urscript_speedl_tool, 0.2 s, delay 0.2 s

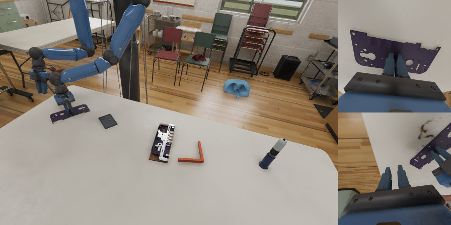R -738 611 862, -4 94 -34, 99 0 -12, 20. L -577 707 806, 0 100 0, -78 0 -63, 10. Base. Camera 724, 5 64 77, 100 -8 0

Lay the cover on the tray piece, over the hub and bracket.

speedl(in_tool([0.000, 0.000, 0.000, 0.00, 0.00, 0.00]), a=5) # right
rq_move(201) # right
speedl(in_tool([0.053, -0.034, -0.133, 0.01, 0.00, -0.04]), a=5) # left
rq_move(255) # left
set_base([0.000, 0.000, 0.00])
